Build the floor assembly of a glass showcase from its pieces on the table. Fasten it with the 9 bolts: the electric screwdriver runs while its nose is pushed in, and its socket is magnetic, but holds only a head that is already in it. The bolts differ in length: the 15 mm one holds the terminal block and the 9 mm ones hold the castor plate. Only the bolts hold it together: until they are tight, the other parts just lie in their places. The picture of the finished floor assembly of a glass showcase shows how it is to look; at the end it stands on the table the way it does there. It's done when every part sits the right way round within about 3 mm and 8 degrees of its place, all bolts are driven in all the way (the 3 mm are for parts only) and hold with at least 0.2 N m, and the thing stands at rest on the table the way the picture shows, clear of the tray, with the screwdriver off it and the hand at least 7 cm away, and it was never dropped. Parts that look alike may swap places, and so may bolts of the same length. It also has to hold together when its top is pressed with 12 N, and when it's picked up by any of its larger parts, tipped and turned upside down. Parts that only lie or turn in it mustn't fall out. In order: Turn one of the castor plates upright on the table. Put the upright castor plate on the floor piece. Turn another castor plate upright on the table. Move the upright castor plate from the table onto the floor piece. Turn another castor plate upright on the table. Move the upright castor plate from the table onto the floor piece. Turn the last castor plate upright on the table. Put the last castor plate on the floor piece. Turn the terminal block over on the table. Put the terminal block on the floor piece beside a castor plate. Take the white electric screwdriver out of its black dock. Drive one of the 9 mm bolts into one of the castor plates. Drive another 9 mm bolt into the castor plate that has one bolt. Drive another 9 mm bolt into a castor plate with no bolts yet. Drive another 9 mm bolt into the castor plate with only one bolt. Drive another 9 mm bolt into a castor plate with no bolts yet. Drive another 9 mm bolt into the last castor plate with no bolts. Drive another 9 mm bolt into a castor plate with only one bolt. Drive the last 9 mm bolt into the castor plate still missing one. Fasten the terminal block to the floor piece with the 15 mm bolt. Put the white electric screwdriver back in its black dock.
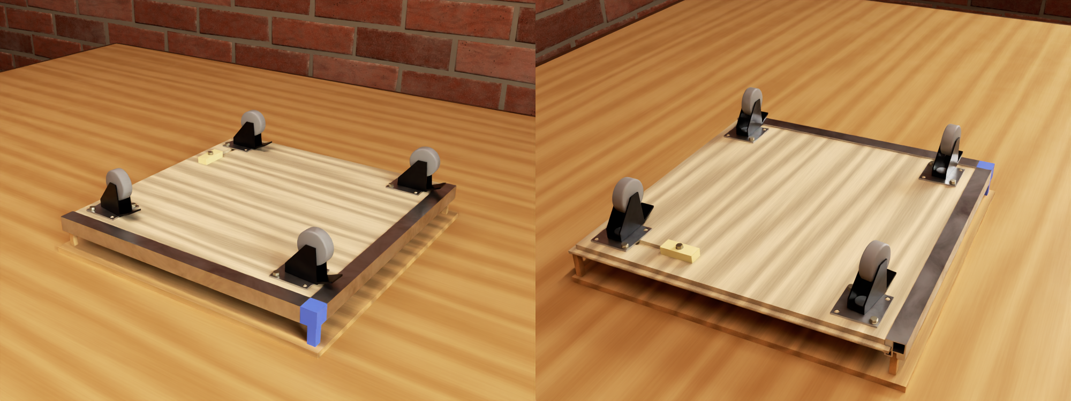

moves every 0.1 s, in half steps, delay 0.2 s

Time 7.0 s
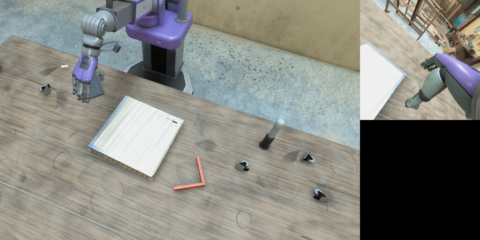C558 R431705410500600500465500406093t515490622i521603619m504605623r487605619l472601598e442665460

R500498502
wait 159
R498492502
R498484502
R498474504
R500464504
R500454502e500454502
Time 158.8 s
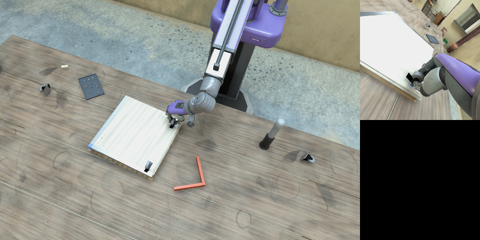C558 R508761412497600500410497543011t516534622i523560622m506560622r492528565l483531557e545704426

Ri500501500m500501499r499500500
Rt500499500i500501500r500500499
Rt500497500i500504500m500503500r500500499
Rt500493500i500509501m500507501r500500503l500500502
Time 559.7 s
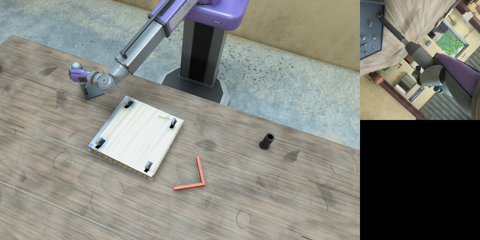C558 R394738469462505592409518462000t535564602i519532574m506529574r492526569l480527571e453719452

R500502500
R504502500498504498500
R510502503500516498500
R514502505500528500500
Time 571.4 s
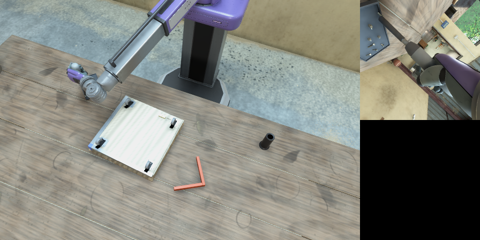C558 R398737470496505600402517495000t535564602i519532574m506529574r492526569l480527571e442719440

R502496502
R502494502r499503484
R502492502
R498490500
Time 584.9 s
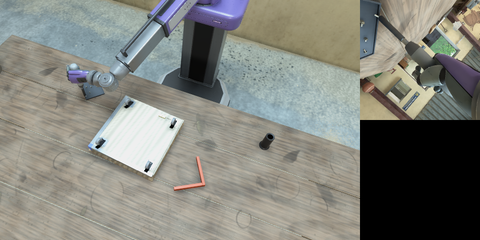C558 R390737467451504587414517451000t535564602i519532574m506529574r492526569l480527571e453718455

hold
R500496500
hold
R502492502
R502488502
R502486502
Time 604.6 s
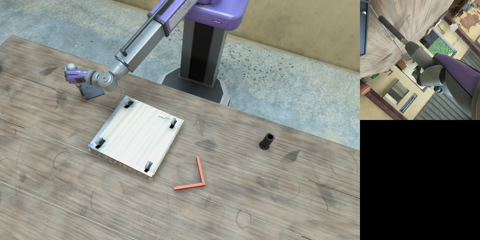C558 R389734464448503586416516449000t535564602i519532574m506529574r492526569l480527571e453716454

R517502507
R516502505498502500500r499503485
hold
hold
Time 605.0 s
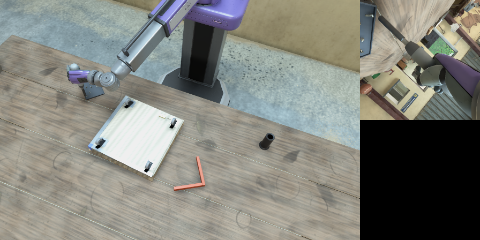C558 R392735465449504586415517449000t535564602i519532574m506529574r492526569l480527571e455717454

R500496502
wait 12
Rr500503484
hold
hold
hold
hold
hold
hold
hold
Rr499503485
hold
hold
hold
hold
hold
hold
hold
hold
hold
Rr499503484
hold
hold
hold
R499502508
R495510516
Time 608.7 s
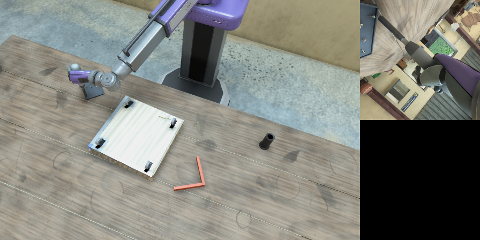C558 R392735465450504586415516450000t535564602i519532574m506529574r492526569l481527571e455717454

R495512516
R497512508
R502508502
R502506502
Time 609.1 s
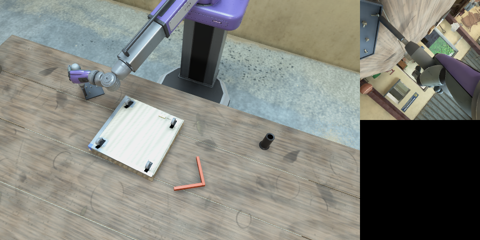C558 R391738467449504586415516450000t535564602i519532574m506529574r492526569l481527571e455719456

R502502502
R502502502
R509502507500506500500
R521500512500512500500
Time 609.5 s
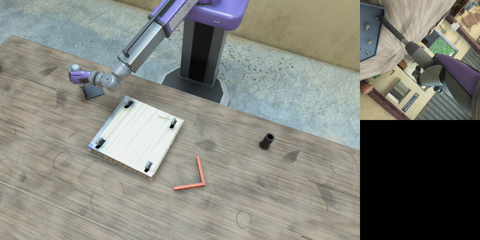C558 R391739467450504586415516450000t535564602i519532574m506529574r491526569l480527571e455720456

R531500515500516498500
R535502515502518498500
R535502515502516500500
R533500515502516500500
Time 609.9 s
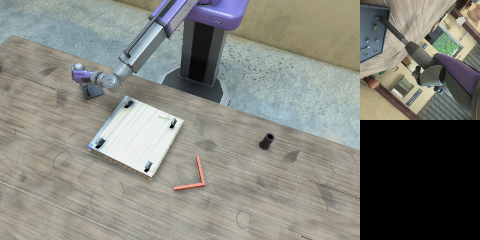C558 R397739470459505591410516459000t535564602i519532574m506529574r491526569l480527571e457720454

R533498517502518500500
R533500519500518498500
R531500517500518498500
R529498514502518500500
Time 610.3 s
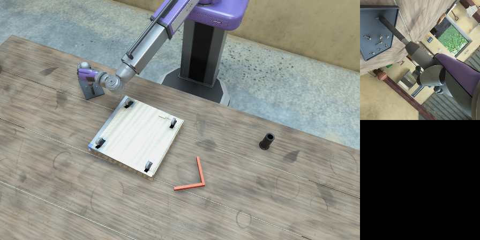C558 R405739473470505595406516470000t535564602i519532574m506529574r491526569l480527571e460719453

R529498512502518500500
R531498513502518500500
R523498510502512498500
R513498507
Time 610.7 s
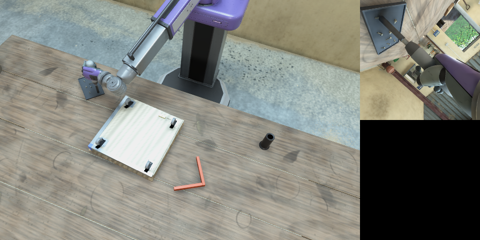C558 R412739476482505598403516482000t535564602i519532574m506529574r492526569l480527571e461720451

R506498504500502500500
hold
R500500502
R500500504
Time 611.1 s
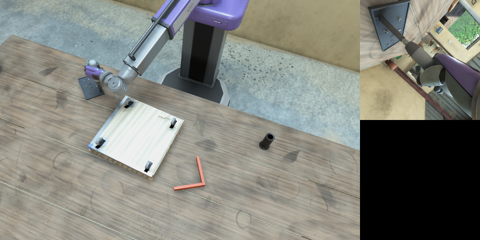C558 R414739477485504599403516484000t535564602i519532574m506529574r491526569l480527571e462720451

R500498504
R500496502
R500490502
R498486502
R494490498500506500500
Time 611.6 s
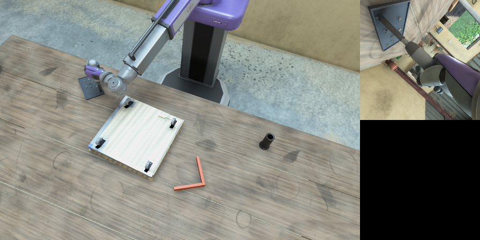C558 R414739477485504599403516485000t535564602i519532574m506529574r492526569l480527571e462719451

R489498493500512500500
R489500493498510500500
hold
hold
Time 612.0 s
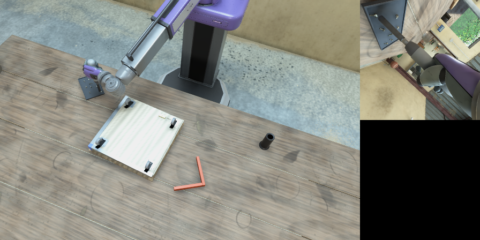C558 R412738476490503599402517490000t535564602i519532574m506529574r492526569l480527571e457719448

hold
hold
hold
Rr500503484
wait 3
Rt499502500
hold
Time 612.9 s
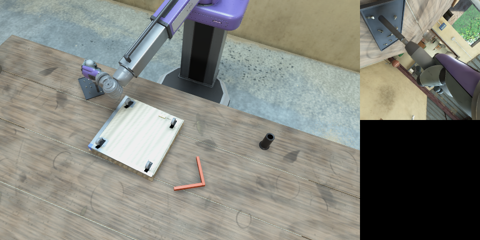C558 R412738476491504600402517490000t534565602i518532574m506529574r492526569l480527571e457719448

Rt498502499
hold
Rt498503498
hold
hold
Rr499503485
hold
hold
hold
Rt498503498
hold
hold
hold
hold
Rt498503499
hold
hold
hold
hold
Rr499503484
Rt498503498
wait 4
R502500504t499503498
R504506504
R508506505
R510502505
R508500505
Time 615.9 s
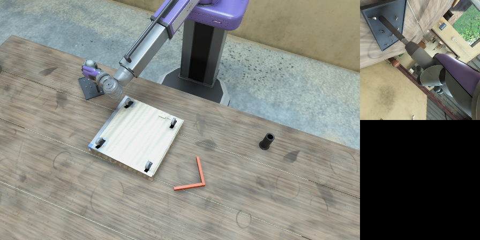C558 R412739476491504600402516490000t534565602i518532574m506529574r492526569l480527571e458720449

R506498504
Rt500501500
R504494502t499500500
R504492502t499500500
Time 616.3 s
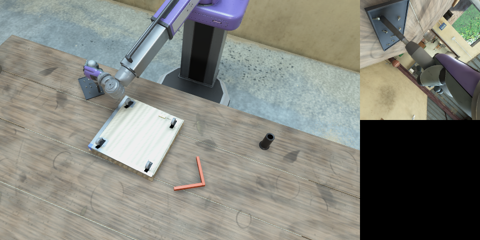C558 R413739477491504600402516491000t535565602i518532574m506529574r492526569l481527571e459720449

R506492504t499500500
R506492504
R506492504
R506494504
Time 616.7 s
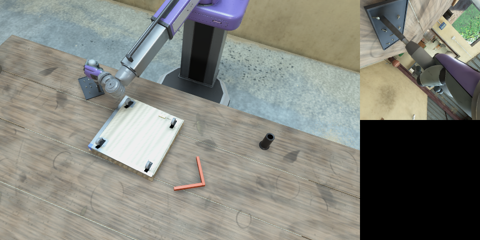C558 R414738477491504600402516491000t535564602i519532574m506529574r492526569l480527571e460719449

R506496502
R506496502
R506498502
hold
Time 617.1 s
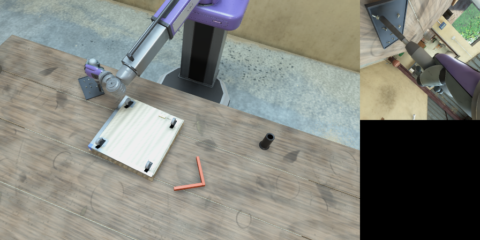C558 R415737477491505600402516491000t535564602i519532574m506529574r492526569l480527571e460718450

R502500502
hold
R500500502
hold
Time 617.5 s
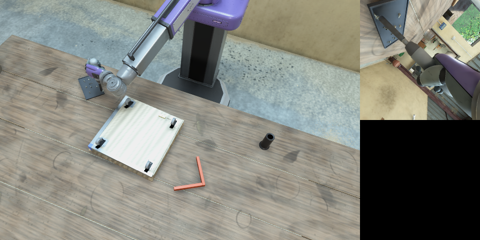C558 R416737478491505599402516490000t535564602i519532574m506529574r491526569l480527571e461718450

hold
hold
hold
Rl503500479
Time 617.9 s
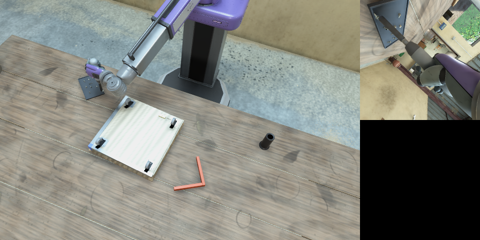C558 R416737478491505599402516490000t535564602i519532574m506529574r491526569l480527571e461718450

hold
hold
hold
hold
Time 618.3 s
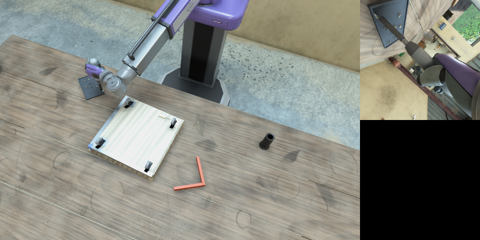C558 R416737478491505599402516490000t535564602i519532574m506529574r491526569l480527571e461718450

hold
hold
Rl502499479
Rr500503484
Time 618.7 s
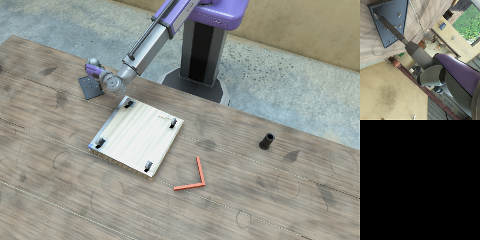C558 R416737478491505599402516490000t535564602i519532574m506529574r491526569l480527571e461718450

hold
hold
hold
hold
